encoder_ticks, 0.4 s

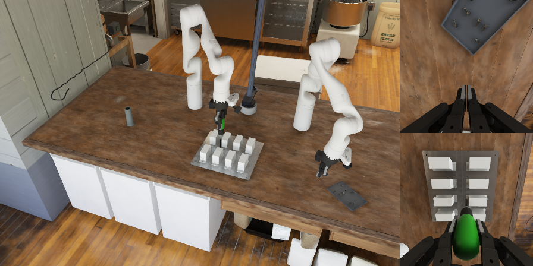R joints 26 31 -18 84 10 67 43, 453 -30 216, 0 0 -100, 100 -2 0, 34. L joints -7 42 24 92 -26 61 -51, 504 461 90, -10 -17 -98, 99 4 -10, 2. Camera 1689 368 1190, -72 -30 -62, -36 93 -3
2341,2402,1839,3000,2163,2812,2536,34,1974,2529,2322,3096,1756,2738,1464,2

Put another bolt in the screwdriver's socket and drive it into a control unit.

2341,2401,1838,3000,2163,2812,2536,25,2029,2536,2415,3117,1707,2698,1209,6
